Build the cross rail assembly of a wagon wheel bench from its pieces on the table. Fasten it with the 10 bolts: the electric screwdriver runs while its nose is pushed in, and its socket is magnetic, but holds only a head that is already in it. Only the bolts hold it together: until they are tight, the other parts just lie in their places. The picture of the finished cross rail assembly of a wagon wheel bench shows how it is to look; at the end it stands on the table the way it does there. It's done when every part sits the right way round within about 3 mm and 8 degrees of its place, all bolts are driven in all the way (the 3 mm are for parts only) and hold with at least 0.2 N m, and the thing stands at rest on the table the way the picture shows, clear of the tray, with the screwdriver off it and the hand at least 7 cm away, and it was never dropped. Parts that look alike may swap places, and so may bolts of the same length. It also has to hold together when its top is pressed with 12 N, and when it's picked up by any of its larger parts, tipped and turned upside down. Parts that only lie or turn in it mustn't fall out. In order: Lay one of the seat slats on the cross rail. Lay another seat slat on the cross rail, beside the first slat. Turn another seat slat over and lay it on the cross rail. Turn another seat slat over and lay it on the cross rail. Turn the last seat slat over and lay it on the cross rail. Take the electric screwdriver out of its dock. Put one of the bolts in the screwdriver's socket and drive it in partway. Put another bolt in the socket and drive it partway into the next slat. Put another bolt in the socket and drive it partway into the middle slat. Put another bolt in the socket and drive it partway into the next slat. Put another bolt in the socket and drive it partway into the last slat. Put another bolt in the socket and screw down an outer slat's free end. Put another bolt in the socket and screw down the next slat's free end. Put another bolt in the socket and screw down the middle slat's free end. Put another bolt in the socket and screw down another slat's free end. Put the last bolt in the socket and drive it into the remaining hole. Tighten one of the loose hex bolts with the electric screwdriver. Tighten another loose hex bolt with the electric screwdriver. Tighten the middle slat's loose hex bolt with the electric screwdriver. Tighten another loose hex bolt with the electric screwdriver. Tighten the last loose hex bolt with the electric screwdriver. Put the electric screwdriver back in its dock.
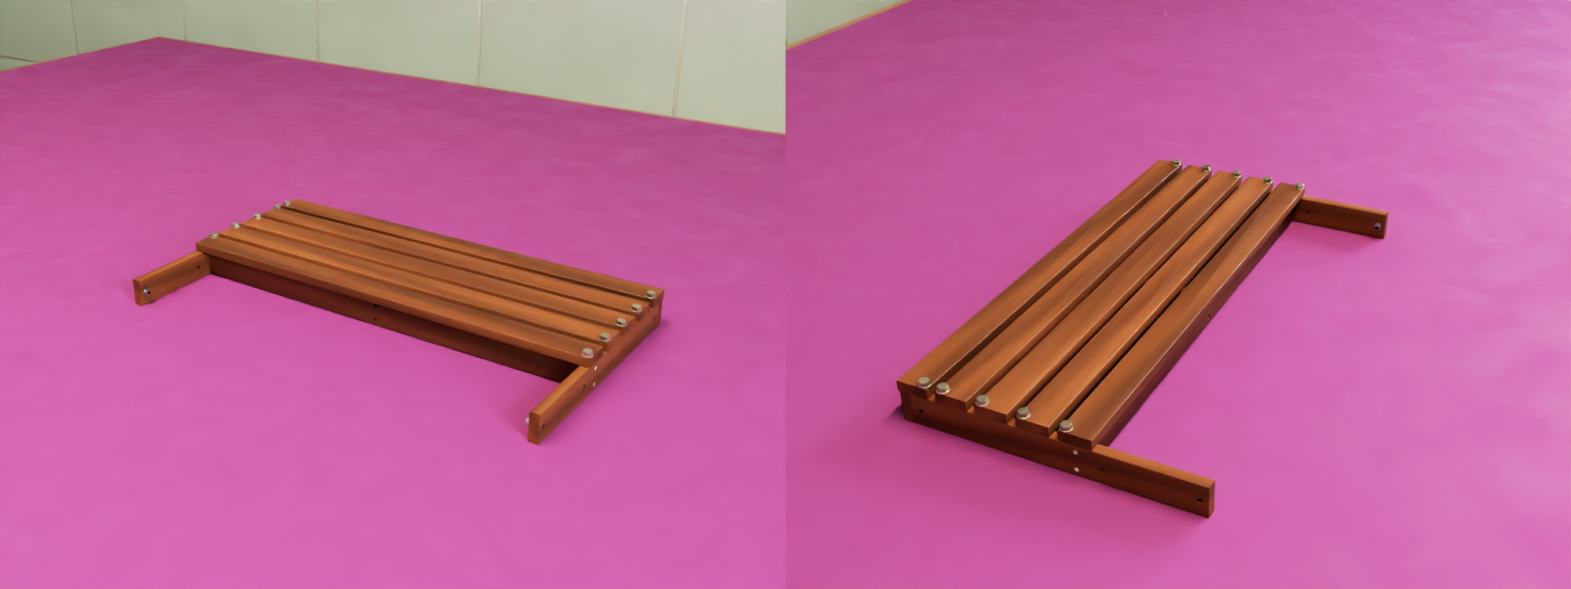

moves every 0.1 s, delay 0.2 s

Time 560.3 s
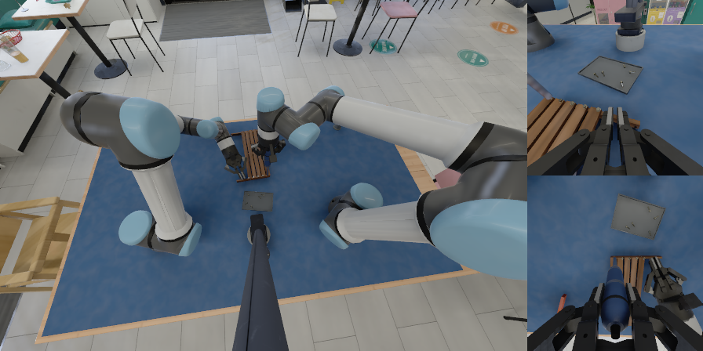C565 R503659349500600500402500482030 L471703345543552426411508454005

hold
hold
hold
hold
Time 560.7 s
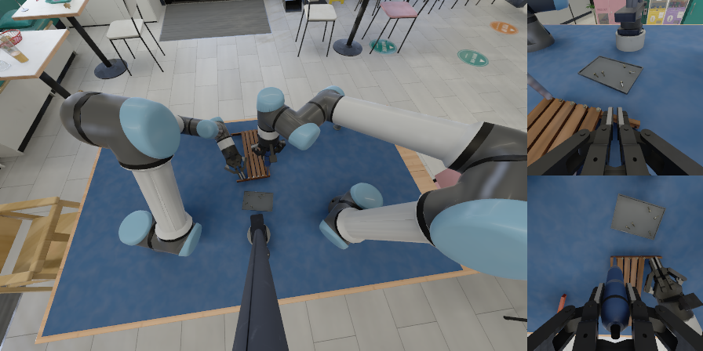C565 R503659349500600500402500482030 L471703345543552426411508454005

hold
hold
hold
hold
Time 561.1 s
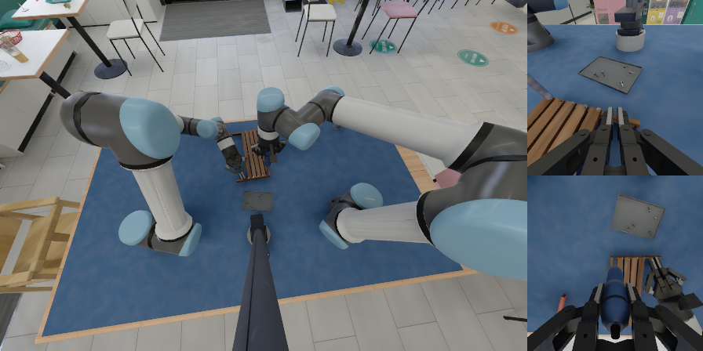C565 R503660349500600500402500482030 L471703345543552426411508454005

hold
hold
hold
hold
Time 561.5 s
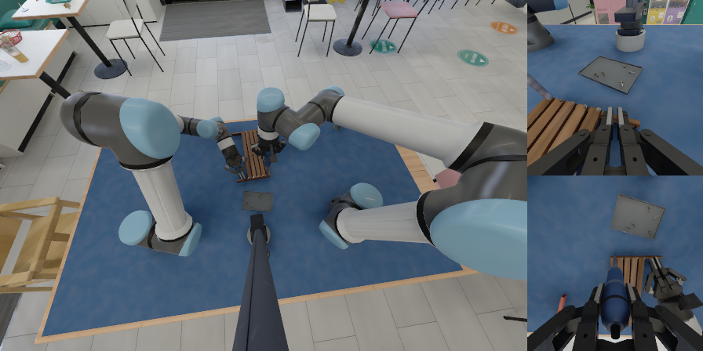C565 R503660349500600500402500482030 L471703345543552426411508454005

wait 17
R500500500
R500494500
R499487501
R497480504
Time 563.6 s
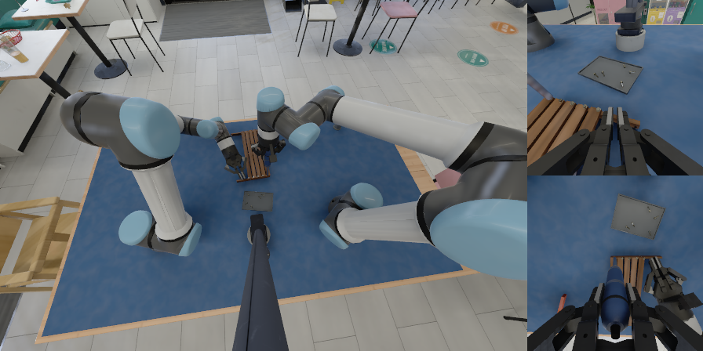C565 R503659349500600500402500482030 L471703345543552426411508454005

R493477509
R488480516
R482484524
R475488534
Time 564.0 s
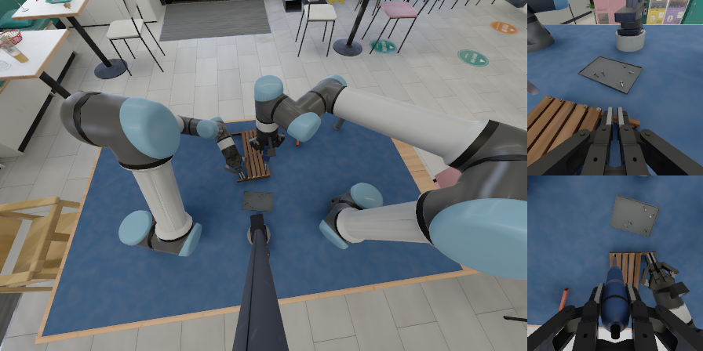C565 R500650353500600500402500482030 L471703345543552426411508454005

R471492541 L499503501502500500500
R469494544 L497499505
R469495543 L496494508502499501500
R468495544 L496490508503499504500
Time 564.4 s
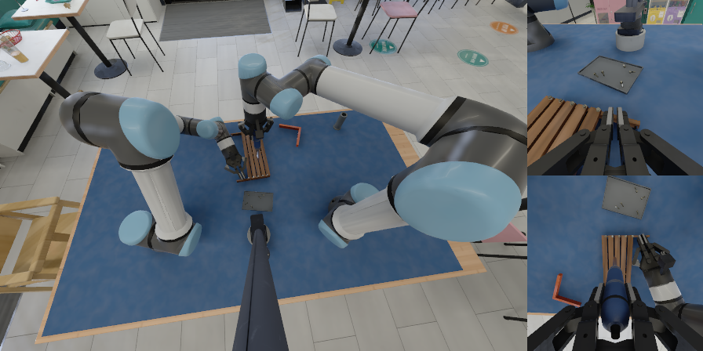C565 R488646369501600499402501482030 L471702346543553427411509455005

R469495543 L499490503506498507504
R469495543 L504492497509497510500
R469495544 L509496491510495512500
R469495544 L511499486511495513500
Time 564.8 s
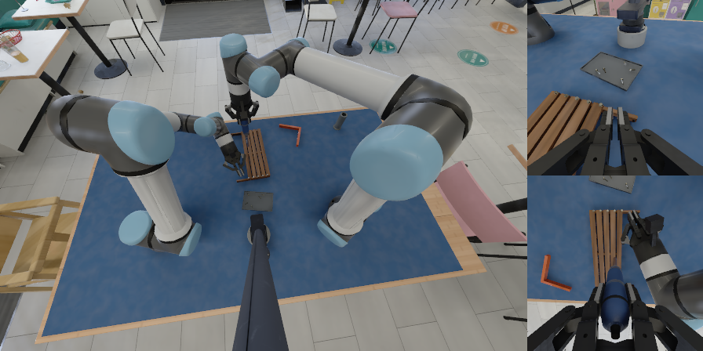C565 R474644388501600499402501482030 L471699347540562433412504452008

R469495544 L512500484512494513500
R470495542 L513501483513494513500
R474496537 L513502483513494513500
R478499530 L513502484513493512500
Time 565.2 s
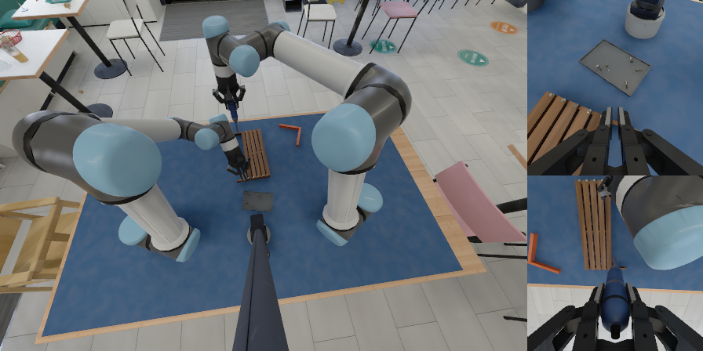C565 R460642407501600499402501482030 L476699341531580448417496445008

R484502521 L513502484513492511500
R491505512 L513502483513492511500
R496506506 L513502483513493511500
L513502483513493510500
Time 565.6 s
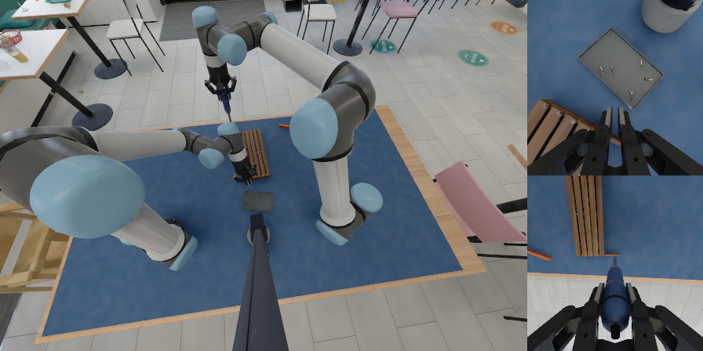C565 R453643417500600499402500482030 L482700334520592467424493435008

L513503483514492510500
L512504484513493509500
R500499500 L511504485512494508500
L509504488510494506500
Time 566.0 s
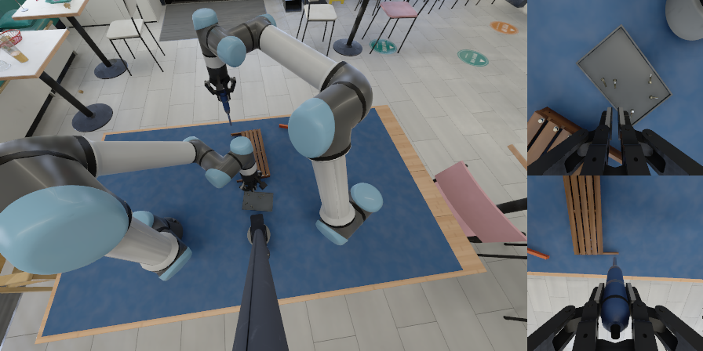C565 R453644418500600500402500482030 L487701326507599488433496426008

L507504492508496504500
L504505495504498502500
L501505497502499501500
hold
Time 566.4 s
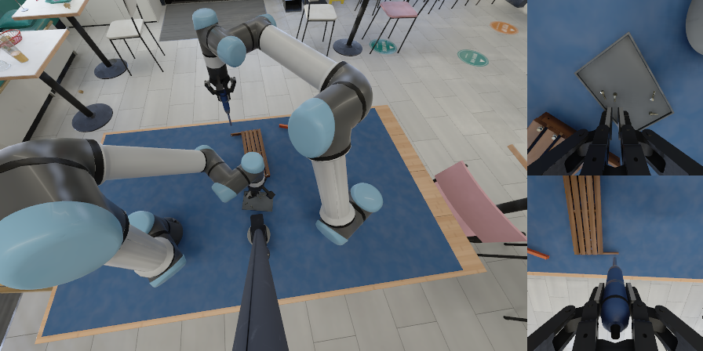C565 R453644418500600500402500482030 L490703323501600499438500421008

hold
hold
hold
hold
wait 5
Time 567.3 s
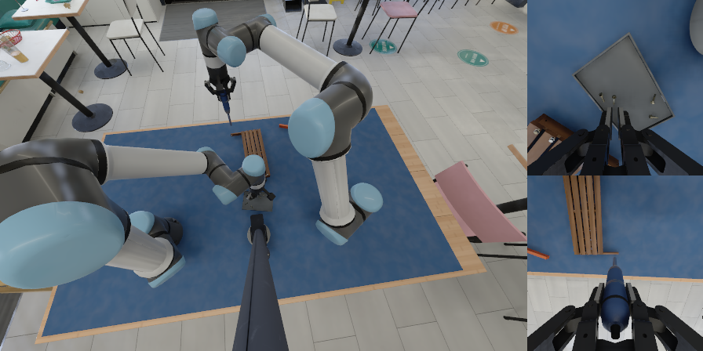C565 R453644418500600500402500482030 L490703322500600500438500421008

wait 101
L501502500501500501500
L502505499502501502500
L503506499502501503500
L503505498502501503500
L502505499
L501504500
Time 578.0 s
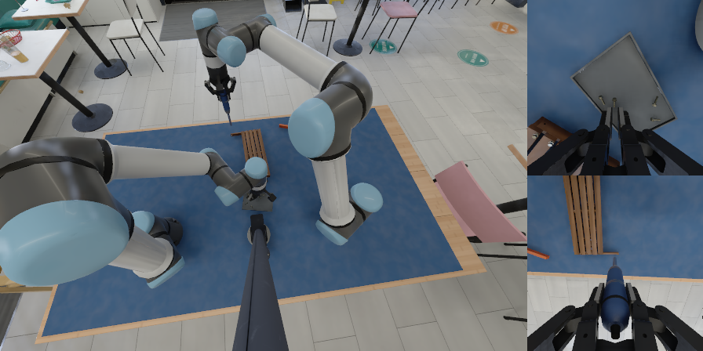C565 R453644418500600500402500482030 L491705322497600503437500422008

L500503500
L500503500
L500502500
hold
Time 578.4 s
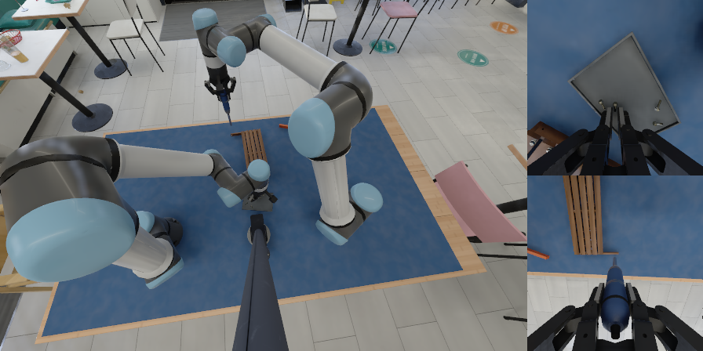C565 R453644418500600500402500482030 L491707322496600503437500422008

hold
hold
hold
hold
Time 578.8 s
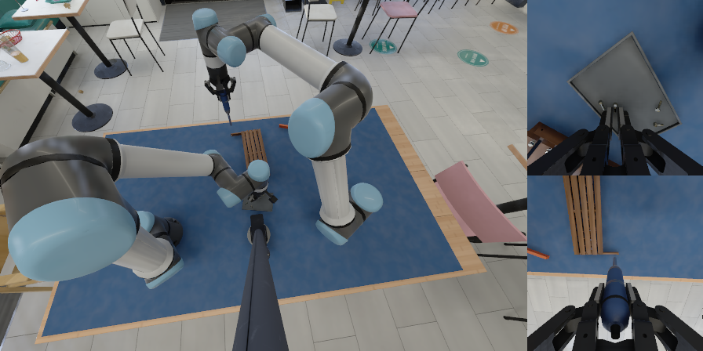C565 R453644418500600500402500482030 L491707322496600503437500422008

hold
hold
hold
hold
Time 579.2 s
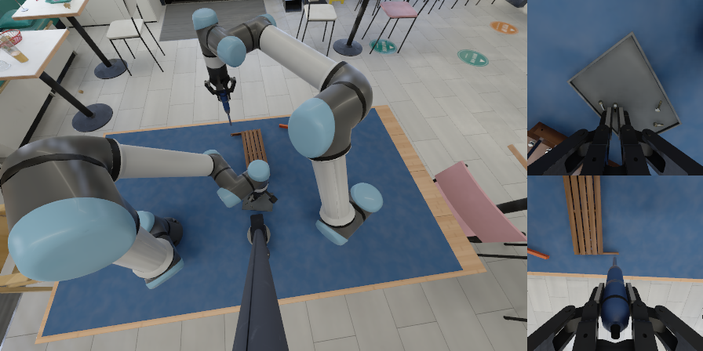C565 R453644418500600500402500482030 L491707322496600503437500422008

hold
hold
hold
hold
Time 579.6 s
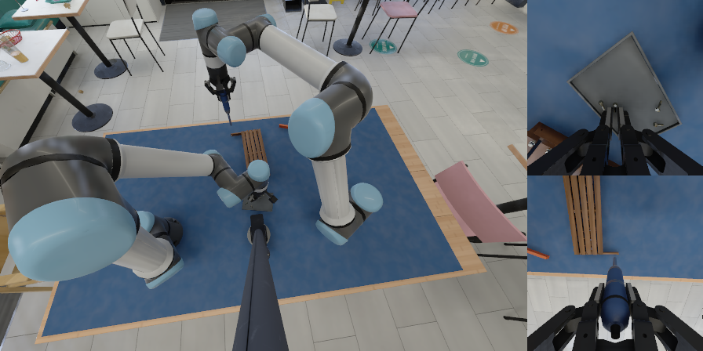C565 R453644418500600500402500482030 L491707322496600503437500422008

L500501500
hold
L500501500500500500495
hold
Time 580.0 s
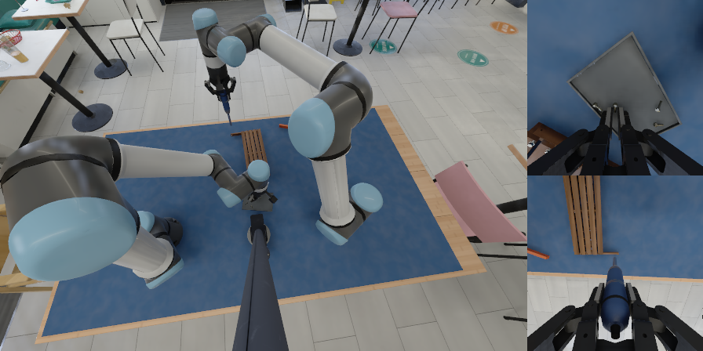C565 R453644418500600500402500482030 L491707322496600503437500422008

hold
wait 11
L499496500
L499490500
L496482503499500499500
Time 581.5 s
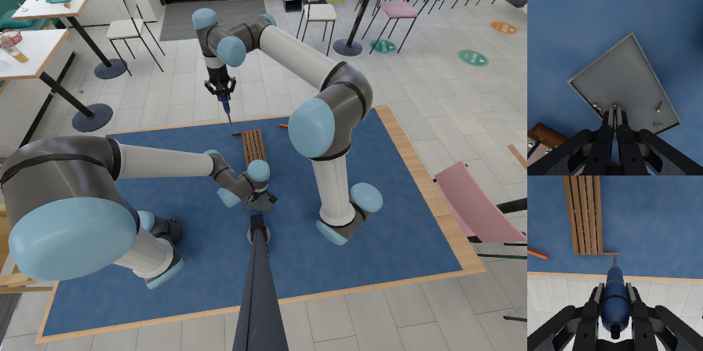C565 R453644418500600500402500482030 L491707322496600503437500422002

L489477507497500498500
L478480514493501495500
L467489521490502492500
L460495526488502490500
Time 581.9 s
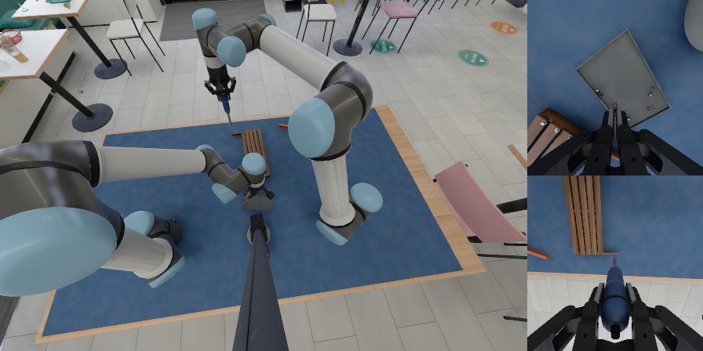C565 R453644418500600500402500482030 L486698325501600499437499423002

L458497528487502490500
L459498530487502490500
L461500534488502489500
L463501538488502489500
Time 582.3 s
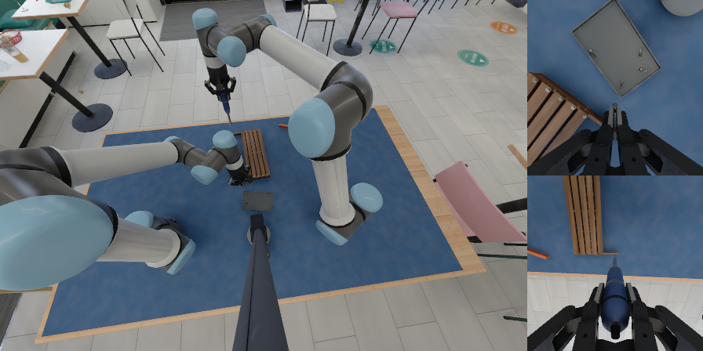C565 R453644418500600500402500482030 L469697337517597480434496425002

L467500539488502490500
L469499543487503489500
L472499546487503489500
L476499547488502489500
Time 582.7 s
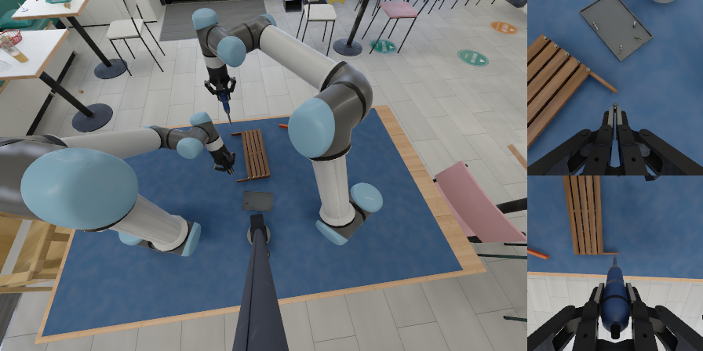C565 R453644418500600500402500482030 L454696354532587462431495428002

L479499548488502489500
L482499548488502488500
R500499500 L484499551487502487500
L488499552487501488500
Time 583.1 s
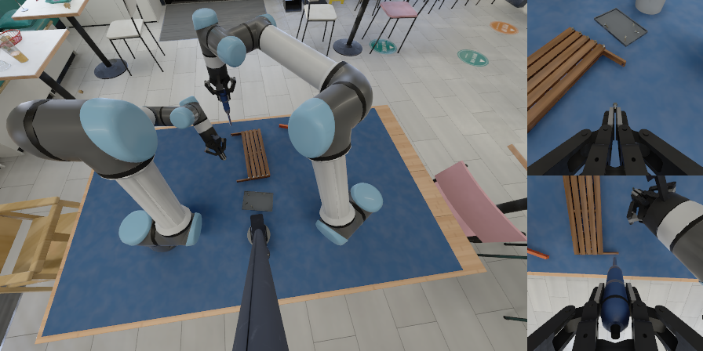C565 R453644418500600500402500482030 L444696375545572447428495431002

L493499553487501488500
L498500552488501487500
L502500553488501487500
L505500552488501487500
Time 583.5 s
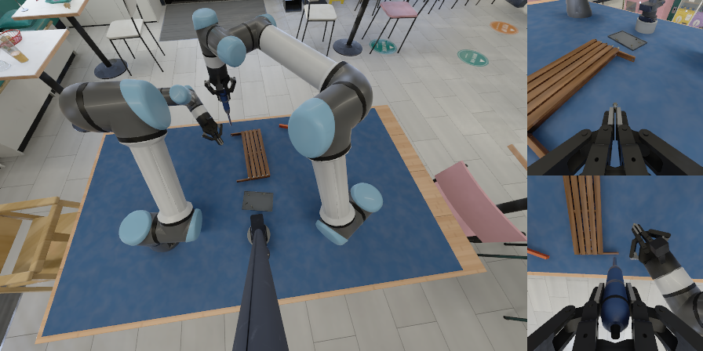C565 R453644418500600500402500482030 L440695398555553435426496433002

L508500549488501487500
L511502542489501488500
L513503531490501490500
L515505516492500493500
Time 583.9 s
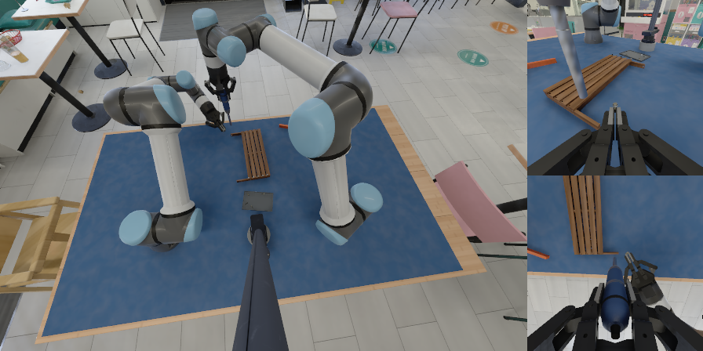C565 R453644417500600500402500482030 L443695419561532428424499435002

L517507502495500495500
L516506494497500497500
L511504493499500499500
L506503495
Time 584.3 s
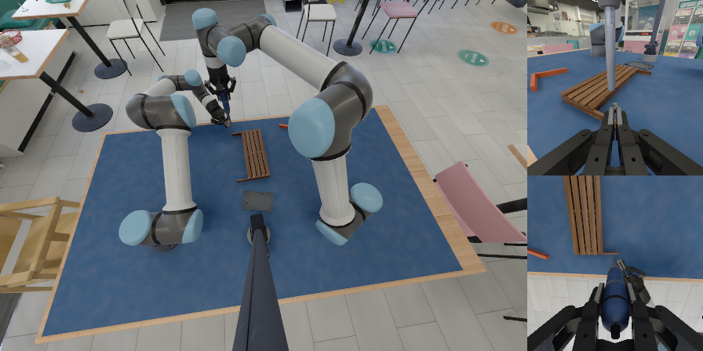C565 R453644418500600500402500482030 L449697422563521425424500435002

hold
hold
hold
hold
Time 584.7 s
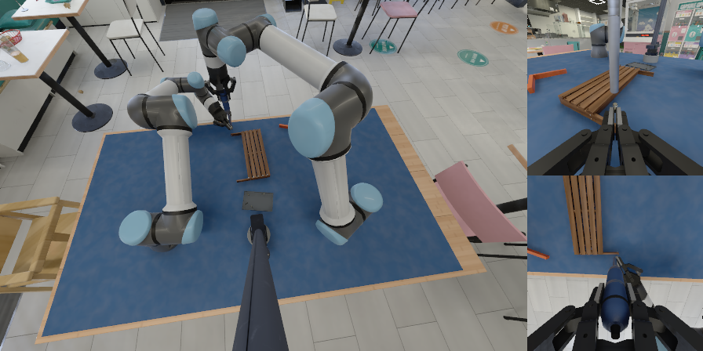C565 R453644417500600500402500482030 L450698420563521426424500435002

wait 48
R499502501
R498506502
R498508501
R499505501
R499503500 L500499500
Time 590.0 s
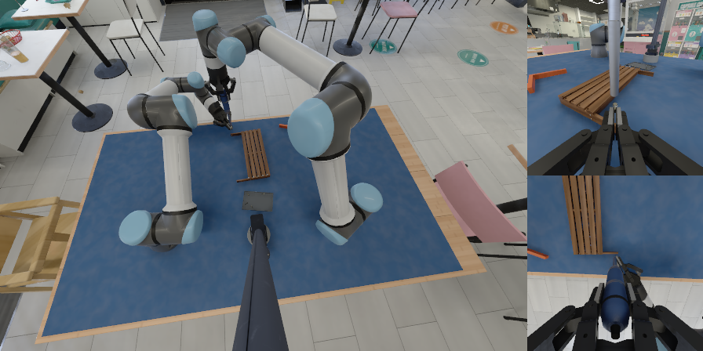C565 R452646418500600500402500482030 L450698420563521425424500435002

R500502500
hold
hold
hold
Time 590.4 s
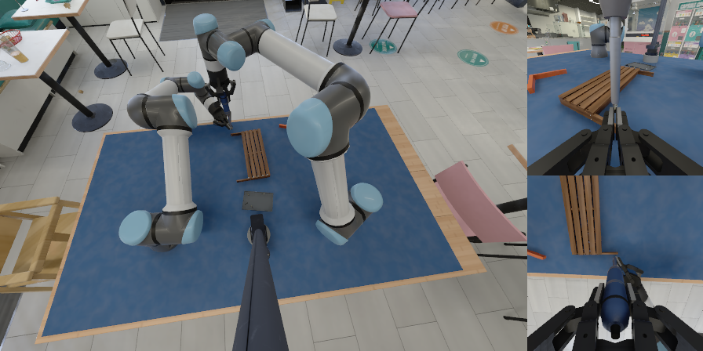C565 R452648418500600500402500482030 L450697420563521426424500435002

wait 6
R500501500
R500502500
R500502500
R500501500
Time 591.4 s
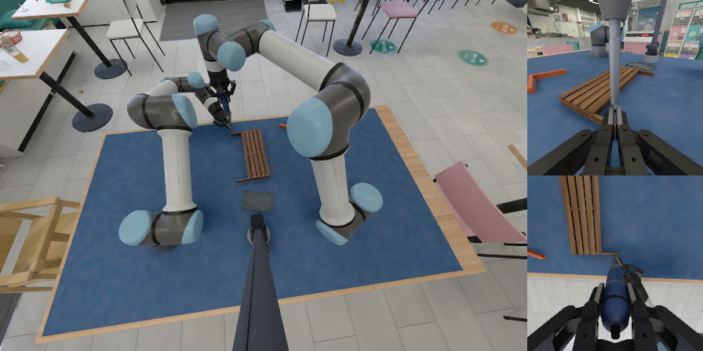C565 R452649418500600500402500482030 L450697420563521426424500435002

R500501500
R500502500
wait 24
R500502500
R500503500
R500504500
R500504500
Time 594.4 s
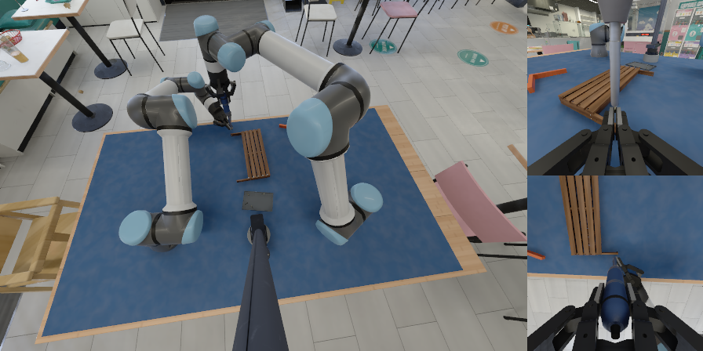C565 R452649418500600500402500482030 L450698420563521426424500435002

R500505500
R500505500
R500505500
R500505500
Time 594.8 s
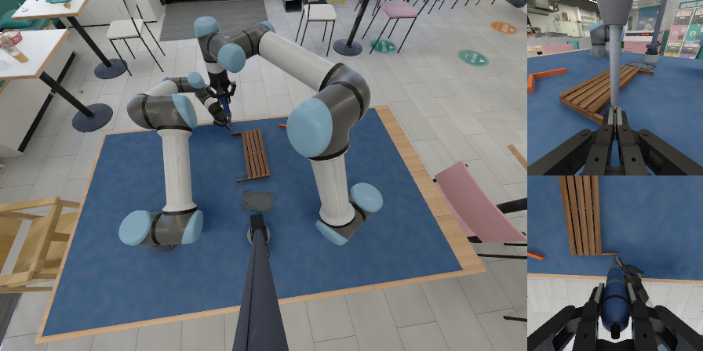C565 R452650418500600500402500482029 L450698420563521426424500435002

hold
R500503500
R500499499
R500498499
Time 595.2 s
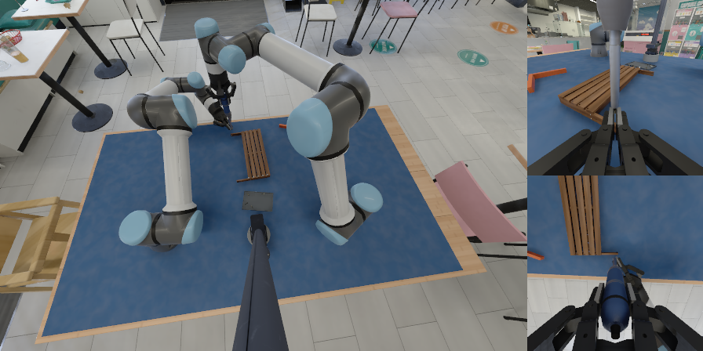C565 R452650418500600500402500482030 L450698420563521426424500435002

R500499500
R500500500
hold
hold
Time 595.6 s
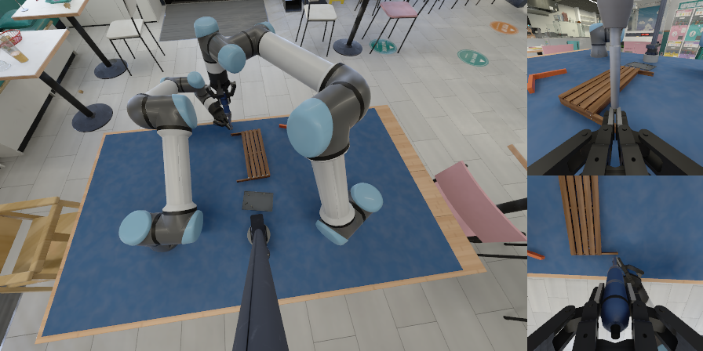C565 R452650418500600500402500482030 L450697420563521426424500435001

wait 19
L500500500500500500514
L500500500500500500504
R501499499 L499501500
R504497496 L498503502
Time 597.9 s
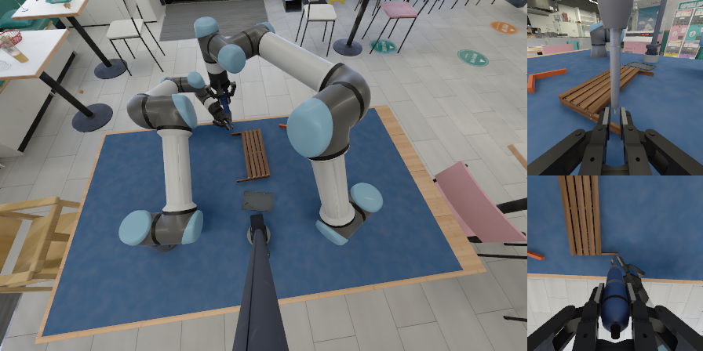C565 R452650418500600500402500482030 L450697420563521426424500435012

R508498494 L498505504501500500500
R516500497 L501506503504500502500
R523502502 L504505500507500503500
R528503506 L509503497511501505500
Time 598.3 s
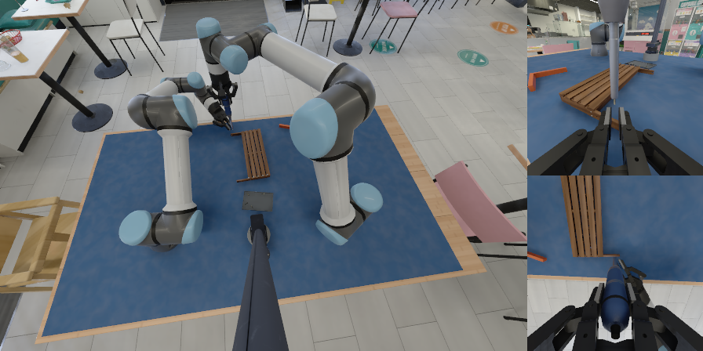C565 R456650416500600500402500482030 L450699422563523426424501435010

R528505507 L512502496513502506503
R523506506 L514501497514502507503
R515507504 L512502498513501506503
R508508502 L510501498511501505495
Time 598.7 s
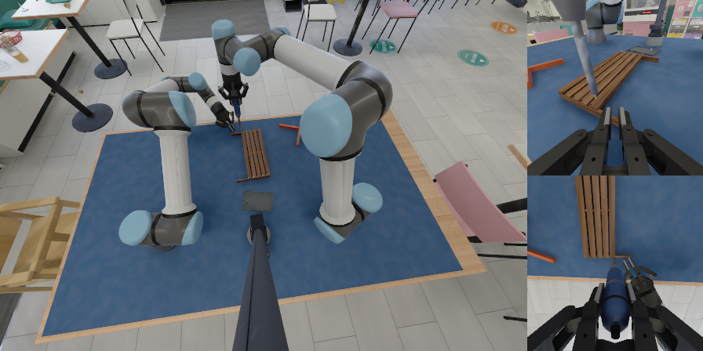C565 R467652419500600500402500482030 L455701420559541430422506438013

R502506501 L507502499508501504500
R500503500 L504503500505500503500
L502505500
L501506500501500500500
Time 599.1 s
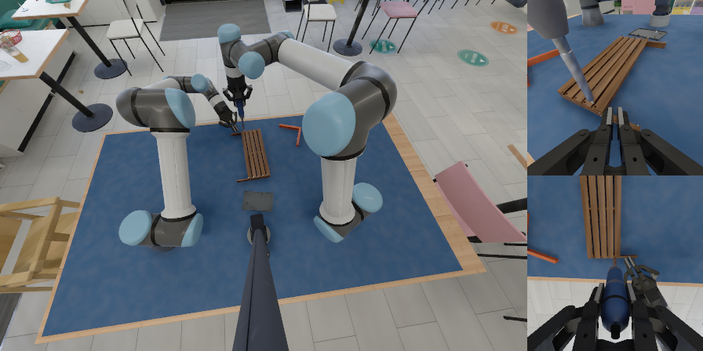C565 R469655420500600500402500482030 L458702420555552435421509439005

L501506500
hold
hold
hold
hold
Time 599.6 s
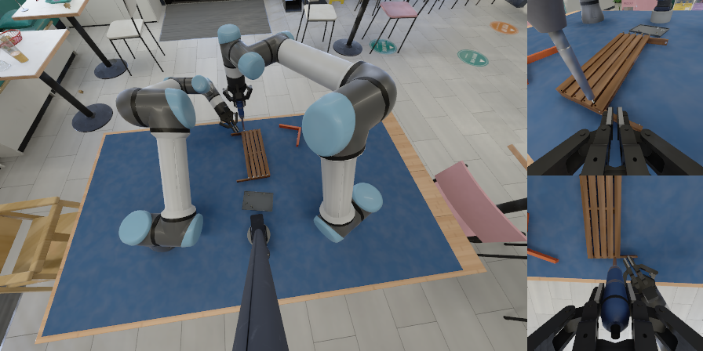C565 R469655420500600500402500482030 L458703420555552435421509439005

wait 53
R500500500
R499501501
R498502501
R498502500
R499501500
hold
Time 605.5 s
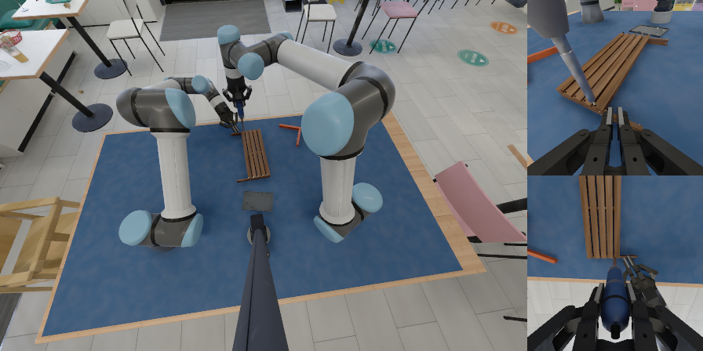C565 R469656420500600500402500482030 L458703420555552435421509439005

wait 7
R500500500
hold
R500500500
R500500500
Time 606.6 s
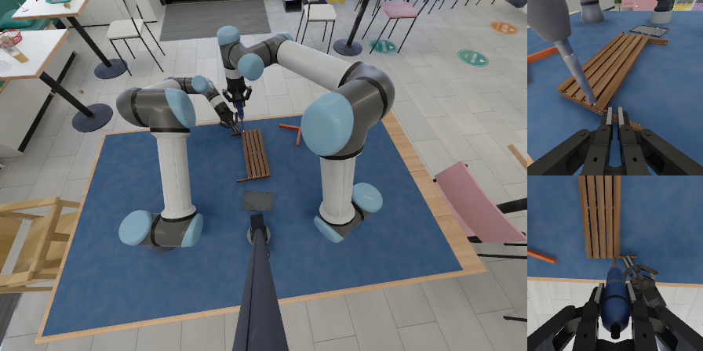C565 R469656420500600500402500482030 L458703420555552435421509439005

R500501500
hold
R500501500
R500501500
hold
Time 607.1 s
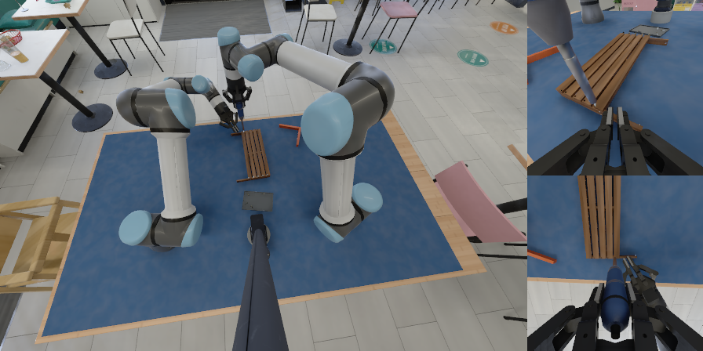C565 R469657420500600500402500482030 L458703420555552435421509439005

hold
hold
hold
hold
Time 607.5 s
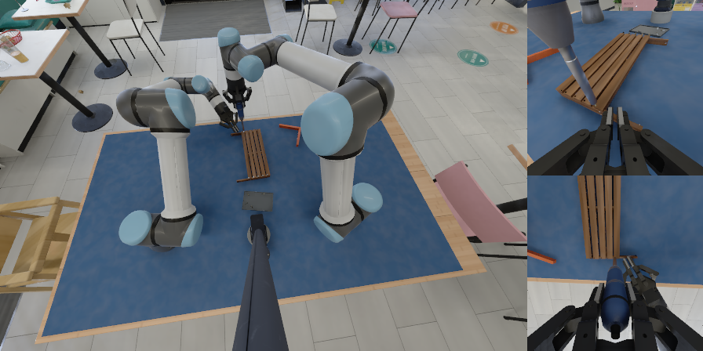C565 R469657420500600500402500482030 L458703420555552435421509439005

hold
hold
hold
hold
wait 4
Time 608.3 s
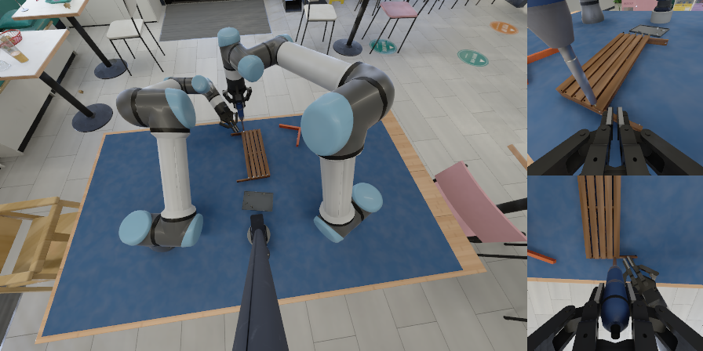C565 R469657420500600500402500482030 L458703420555552435421509439005

hold
hold
hold
hold
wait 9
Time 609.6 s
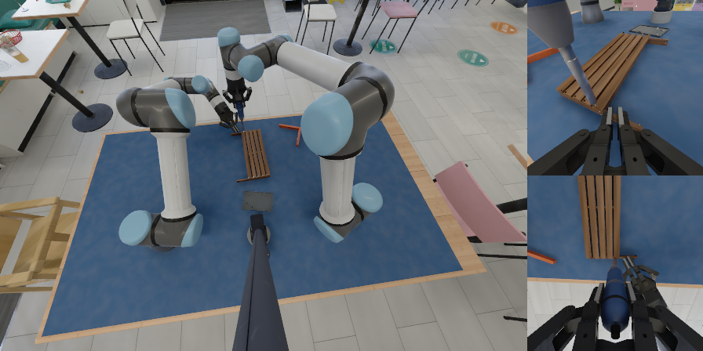C565 R469657420500600500402500482030 L458703420555552435421509439005

hold
hold
hold
hold
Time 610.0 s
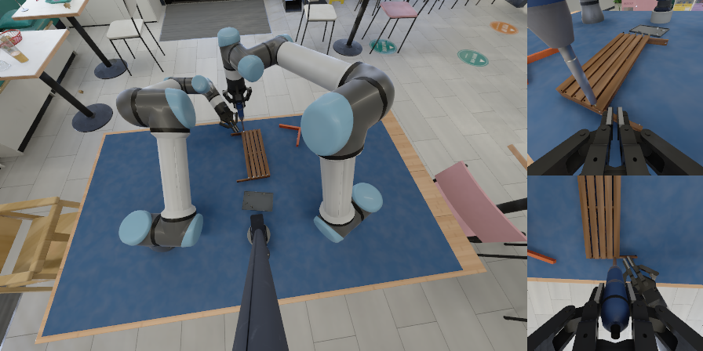C565 R469657420500600500402500482030 L458703420555552435421509439005

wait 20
R499500500
R499501500
R499501500
hold
R499500500
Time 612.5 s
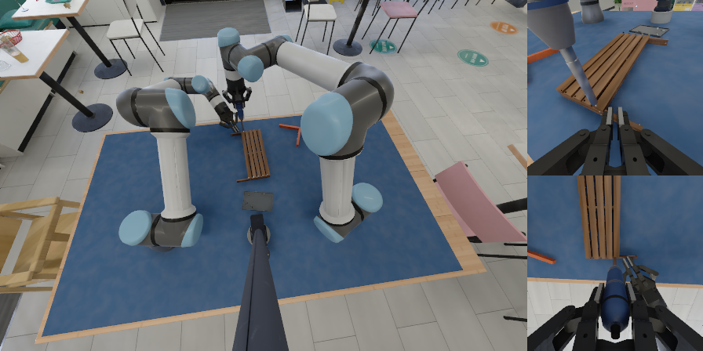C565 R468658420500600500402500482030 L458703420555552435421509439005

R500501500
R500502500
hold
R500501500
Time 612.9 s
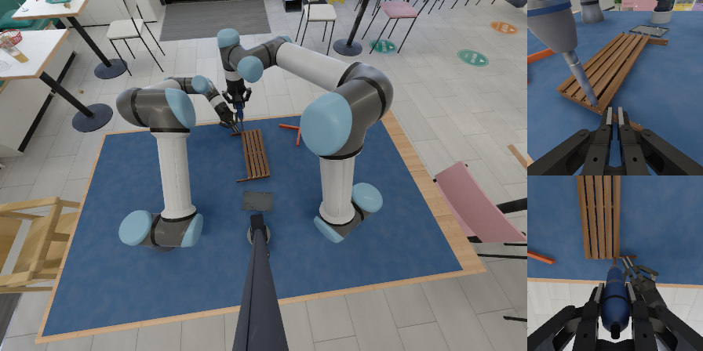C565 R468659420500600500402500482030 L458703420555552435421509439005

hold
hold
hold
hold
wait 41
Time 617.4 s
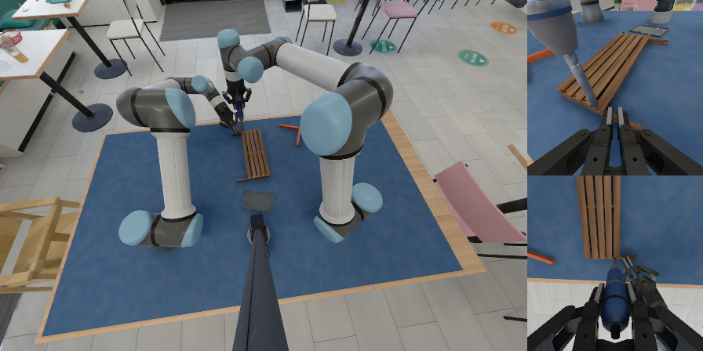C565 R468659420500600500402500482030 L458703420555552435421509439005

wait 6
R500503500
R500505500
R500505500
hold
hold
hold
